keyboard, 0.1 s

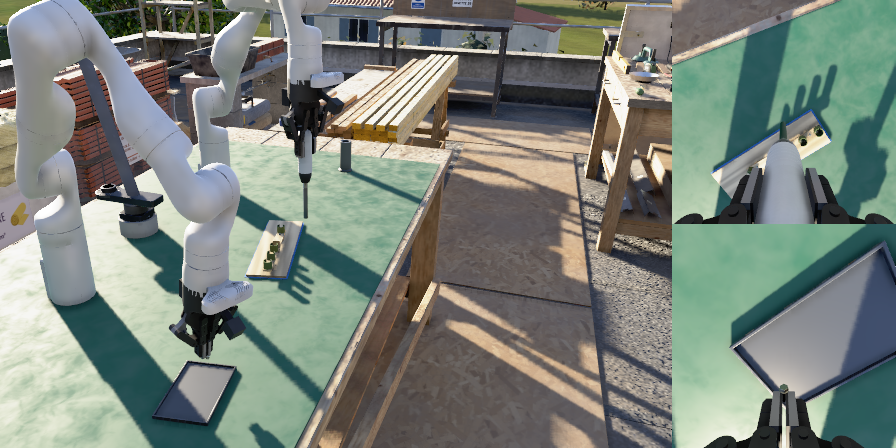R -227 634 858, -13 98 12, -70 0 -71, 2. L -63 390 1257, 0 100 -1, -61 -1 -79, 32. Camera 702, 0 42 91, 100 -1 0

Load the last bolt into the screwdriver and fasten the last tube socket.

R> d5 r2 w11 q6 x1 L> d2 s2 x32
